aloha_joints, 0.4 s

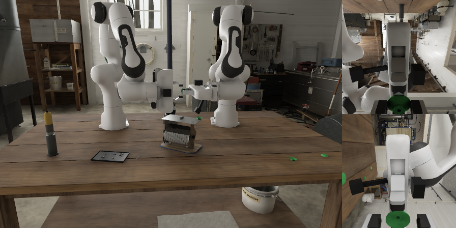R joints 49 0 -22 148 113 77 -62, 421 5 287, 1 100 0, 0 0 100, 45. L joints -2 -1 23 151 109 79 28, 422 26 285, 0 -100 0, 100 0 0, 29. Camera 1491 -138 473, -96 9 -27, 9 100 1
[-0.027, -0.021, 0.405, 2.629, 1.907, 1.383, 0.497, 0.36, 0.853, 0.008, -0.391, 2.589, 1.977, 1.335, -1.074, 0.56]

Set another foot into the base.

[-0.027, -0.020, 0.405, 2.629, 1.907, 1.383, 0.497, 0.29, 0.851, 0.007, -0.392, 2.589, 1.974, 1.337, -1.073, 0.00]
